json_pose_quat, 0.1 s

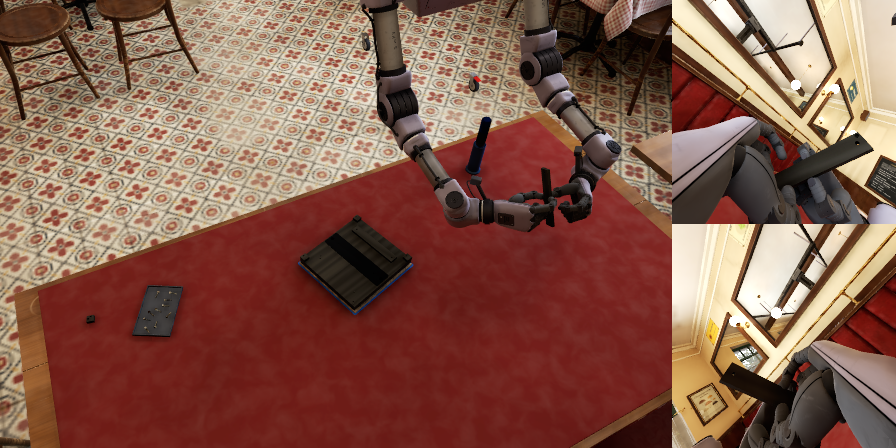R 555 -2 248, 5 100 7, 94 -7 33, 9, tips 15 29 108, 22 61 110, 5 45 63, -12 43 55, -28 40 51. L 568 4 226, -8 -99 -11, -94 11 -33, 20, tips 15 -22 109, 23 -70 110, 5 -43 74, -11 -40 65, -27 -38 59. Base. Camera 1107 -861 1205, -57 28 -77, 44 90 0
{"right": {"position": [0.555, -0.002, 0.248], "rotation": [0.408, -0.407, -0.545, -0.609], "gripper": 0.009, "thumb": [0.015, 0.029, 0.108], "index": [0.022, 0.061, 0.110], "middle": [0.005, 0.045, 0.063], "ring": [-0.012, 0.043, 0.055], "little": [-0.028, 0.040, 0.051]}, "left": {"position": [0.568, 0.004, 0.226], "rotation": [0.407, 0.404, -0.626, 0.528], "gripper": 0.020, "thumb": [0.015, -0.022, 0.109], "index": [0.023, -0.070, 0.110], "middle": [0.005, -0.043, 0.074], "ring": [-0.011, -0.040, 0.065], "little": [-0.027, -0.038, 0.059]}, "base": [0.000, 0.000, 0.000]}

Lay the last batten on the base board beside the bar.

{"right": {"position": [0.555, -0.001, 0.248], "gripper": 0.000, "thumb": [0.017, 0.045, 0.101], "index": [0.021, 0.045, 0.100], "ring": [-0.012, 0.042, 0.056], "little": [-0.027, 0.040, 0.051]}, "left": {"position": [0.569, 0.023, 0.229], "rotation": [0.407, 0.404, -0.626, 0.529], "index": [0.023, -0.070, 0.109], "ring": [-0.011, -0.040, 0.066], "little": [-0.027, -0.037, 0.059]}}
